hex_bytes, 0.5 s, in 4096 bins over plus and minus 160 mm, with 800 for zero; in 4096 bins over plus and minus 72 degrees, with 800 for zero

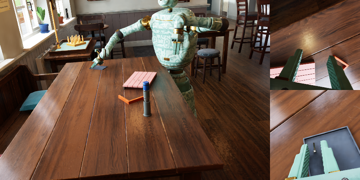R -434 659 2183, -66 67 35, 46 -1 89, 23. L 244 412 1553, -14 98 -16, -50 -21 -84, 47. Base. Camera 683, -2 39 92, 100 6 0

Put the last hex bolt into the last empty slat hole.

7FD7F28387DE7F9833E53800800800800800800930800800800
